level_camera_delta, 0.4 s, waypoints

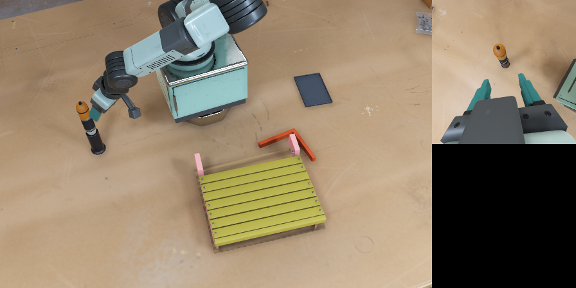R -365 973 908, -44 86 26, 52 1 85, 62. Camera 1219, -4 78 62, 100 5 0

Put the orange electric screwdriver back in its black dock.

done
